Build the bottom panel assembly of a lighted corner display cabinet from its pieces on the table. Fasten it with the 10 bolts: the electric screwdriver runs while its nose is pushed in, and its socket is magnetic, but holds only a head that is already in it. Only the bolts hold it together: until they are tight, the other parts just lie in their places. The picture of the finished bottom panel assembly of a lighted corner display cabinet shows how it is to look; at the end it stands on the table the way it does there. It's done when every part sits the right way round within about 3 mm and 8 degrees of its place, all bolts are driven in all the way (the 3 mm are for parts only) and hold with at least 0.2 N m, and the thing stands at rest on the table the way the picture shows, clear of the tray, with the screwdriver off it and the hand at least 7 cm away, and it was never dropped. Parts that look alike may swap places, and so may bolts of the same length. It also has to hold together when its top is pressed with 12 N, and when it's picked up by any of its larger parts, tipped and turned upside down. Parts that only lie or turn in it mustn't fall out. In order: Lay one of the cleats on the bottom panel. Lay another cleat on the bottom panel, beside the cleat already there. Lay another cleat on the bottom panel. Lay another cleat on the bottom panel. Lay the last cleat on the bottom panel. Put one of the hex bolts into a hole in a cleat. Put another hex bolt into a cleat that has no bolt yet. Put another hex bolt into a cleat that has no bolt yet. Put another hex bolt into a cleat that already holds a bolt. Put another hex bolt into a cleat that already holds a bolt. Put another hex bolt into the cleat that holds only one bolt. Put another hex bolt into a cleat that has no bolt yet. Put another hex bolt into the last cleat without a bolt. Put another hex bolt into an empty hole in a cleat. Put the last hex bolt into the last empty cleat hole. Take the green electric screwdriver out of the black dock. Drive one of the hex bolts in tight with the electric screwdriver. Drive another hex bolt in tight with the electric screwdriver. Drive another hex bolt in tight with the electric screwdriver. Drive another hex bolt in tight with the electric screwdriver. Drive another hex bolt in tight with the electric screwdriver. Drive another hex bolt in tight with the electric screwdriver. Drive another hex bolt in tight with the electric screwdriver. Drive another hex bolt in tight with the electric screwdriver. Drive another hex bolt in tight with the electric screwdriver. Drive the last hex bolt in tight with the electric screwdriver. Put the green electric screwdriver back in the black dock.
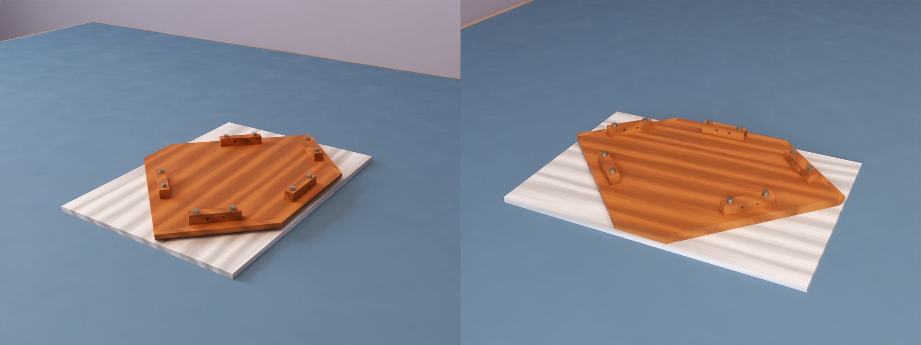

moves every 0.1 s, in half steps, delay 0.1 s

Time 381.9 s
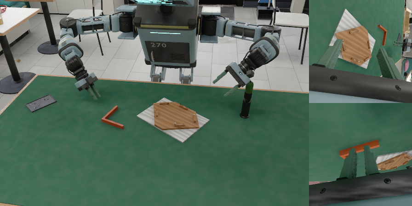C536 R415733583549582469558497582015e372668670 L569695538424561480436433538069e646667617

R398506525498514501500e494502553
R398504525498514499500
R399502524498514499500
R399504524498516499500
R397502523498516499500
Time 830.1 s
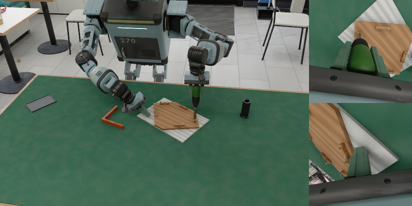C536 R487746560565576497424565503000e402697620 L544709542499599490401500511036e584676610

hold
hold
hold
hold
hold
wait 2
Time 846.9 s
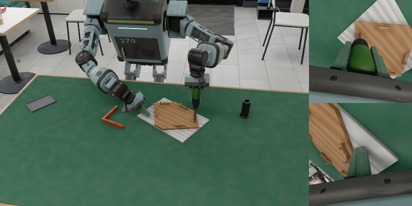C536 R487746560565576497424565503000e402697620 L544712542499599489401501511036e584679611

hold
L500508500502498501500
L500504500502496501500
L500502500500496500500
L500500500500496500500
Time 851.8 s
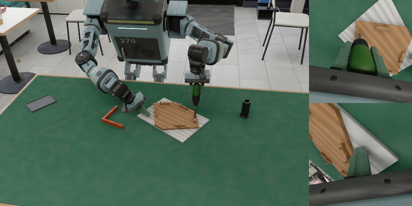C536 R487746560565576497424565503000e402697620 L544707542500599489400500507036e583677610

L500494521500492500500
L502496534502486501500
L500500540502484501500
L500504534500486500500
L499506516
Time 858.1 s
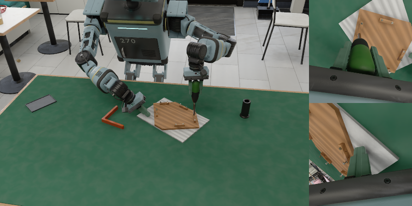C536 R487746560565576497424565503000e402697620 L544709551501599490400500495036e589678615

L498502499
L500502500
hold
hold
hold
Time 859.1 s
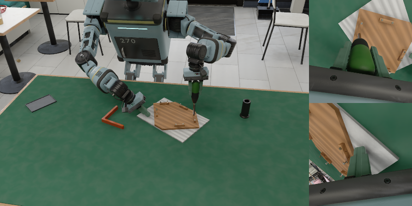C536 R487746560565576497424565503000e402697620 L544709551501599490400500495036e589678615

hold
hold
hold
hold
hold
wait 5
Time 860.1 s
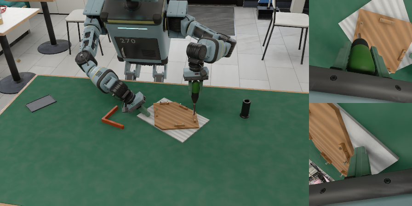C536 R487746560565576497424565503000e402697620 L544709551501599489400500495036e589678615

hold
hold
hold
hold
hold
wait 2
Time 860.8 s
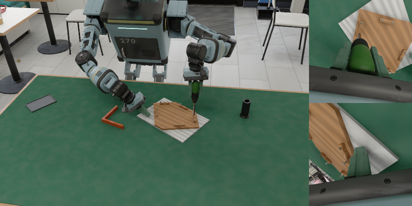C536 R487746560565576497424565503000e402697620 L544709551501599489400500495036e589678615

hold
hold
hold
hold
hold
hold
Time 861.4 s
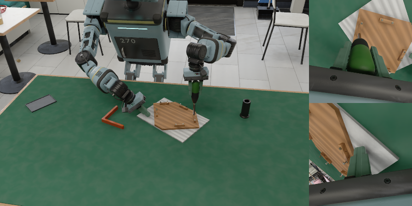C536 R487746560565576497424565503000e402697620 L544709551501599489400500495036e589678615

hold
hold
hold
hold
hold
hold
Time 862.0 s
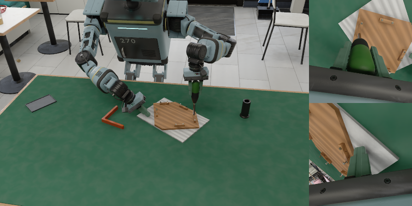C536 R487746560565576497424565503000e402697620 L544709551501599489400500495036e589678615

hold
hold
hold
hold
hold
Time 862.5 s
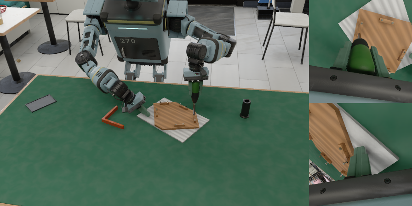C536 R487746560565576497424565503000e402697620 L544709551501599489400500495036e589678615

hold
hold
hold
L500500500
hold
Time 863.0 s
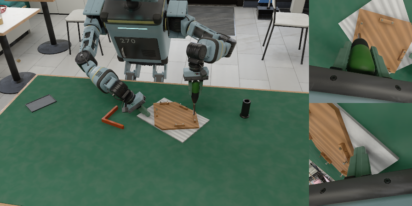C536 R487746560565576497424565503000e402697620 L544709551501599489400500495036e589678615

L502500501
L500500500
hold
L500500500
hold
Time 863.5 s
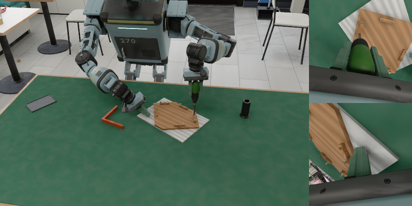C536 R487746560565576497424565503000e402697620 L544710551501599490400500495036e589678615

hold
hold
hold
Le496510499
hold
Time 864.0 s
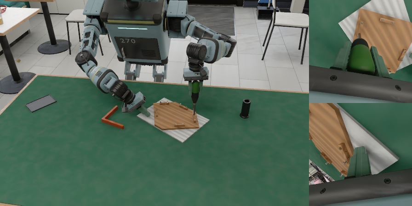C536 R487746560565576497424565503000e402697620 L544710551501599489400500495036e589678615

hold
hold
hold
hold
hold
hold
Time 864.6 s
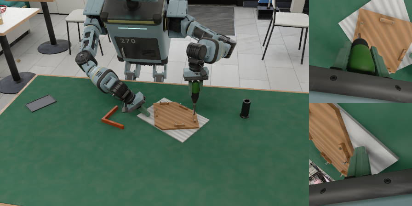C536 R487746560565576497424565503000e402697620 L544710551500599489400500495036e588680615

hold
hold
hold
hold
hold
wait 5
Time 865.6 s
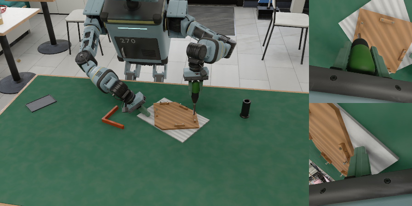C536 R487746560565576497424565503000e402697620 L544710551501599489400500495036e588680615

hold
hold
hold
hold
hold
hold
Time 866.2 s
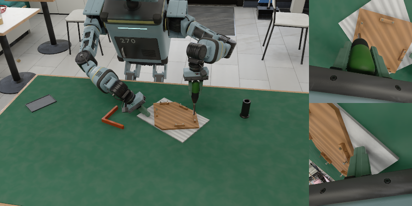C536 R487746560565576497424565503000e402697620 L544710551500599489400500495036e588680615

hold
hold
hold
hold
hold
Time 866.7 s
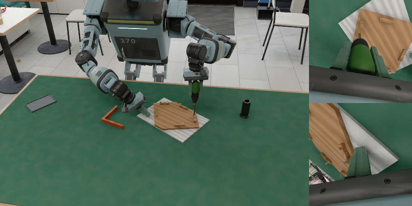C536 R487746560565576497424565503000e402697620 L544710551500599489400500495036e588680615

hold
hold
hold
hold
hold
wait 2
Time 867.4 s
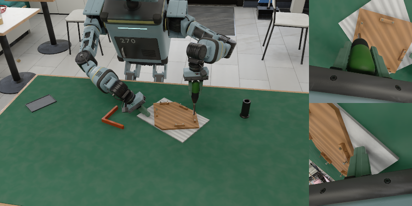C536 R487746560565576497424565503000e402697620 L544710551501599489400500495036e588680615

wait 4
L500502500
L500504500
L500506500
L500510500
L500510500
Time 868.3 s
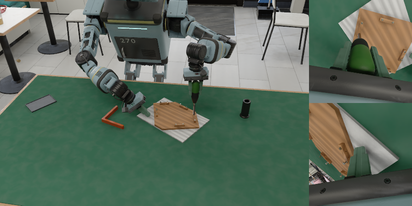C536 R487746560565576497424565503000e402697620 L544710551501599489400500495036e588680615

L501512498
L501512498
L500512500
hold
hold
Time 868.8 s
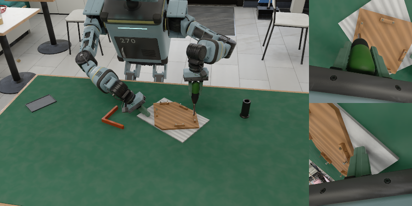C536 R487746560565576497424565503000e402697620 L544711551501599489400500495036e589680615

L501510498
hold
hold
hold
hold
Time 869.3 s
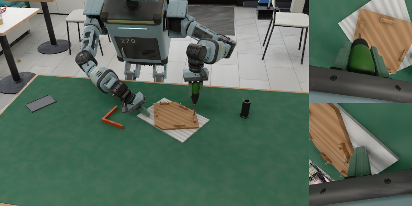C536 R487746560565576497424565503000e402697620 L544711551501599489400500495036e589680615

hold
hold
L501510498
hold
hold
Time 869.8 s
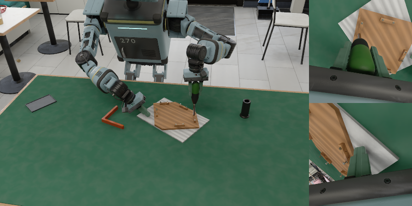C536 R487746560565576497424565503000e402697620 L544711551500599489400500495036e589680615

L500510500
hold
hold
hold
hold
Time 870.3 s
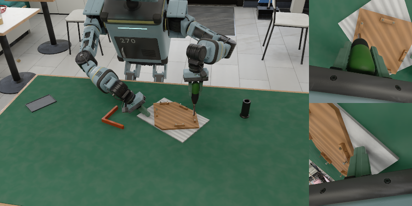C536 R487746560565576497424565503000e402697620 L544711551501599489400500495036e589680615

L501510498
hold
hold
L500510500
hold
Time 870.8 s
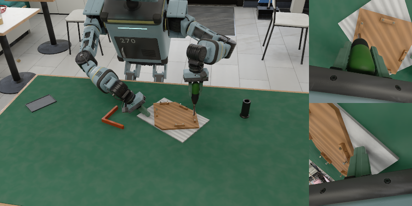C536 R487746560565576497424565503000e402697620 L544711551500599489400500495036e589680615

L501510498
L501510498
hold
hold
L500510500
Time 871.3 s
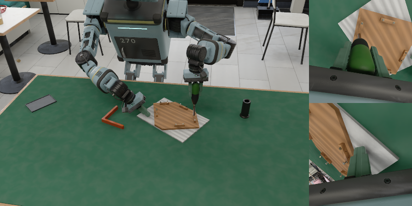C536 R487746560565576497424565503000e402697620 L544712551501599489400500495036e589680615

hold
hold
L501510498
hold
L501510498
